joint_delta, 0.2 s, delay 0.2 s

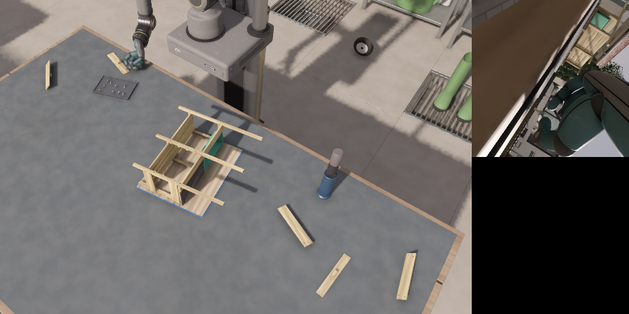R joints 86 68 0 109 -111 -75 -75, 274 -245 20, 91 -24 -34, 26 97 0, 6, tips 14 26 91, 15 52 92, 6 37 62. Torso joints 578. Base. Camera 1033 854 1138, -48 -35 -81, -60 80 1

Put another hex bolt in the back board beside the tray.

R427363479578495582665501t500500500i500500499m500500500 B500500500
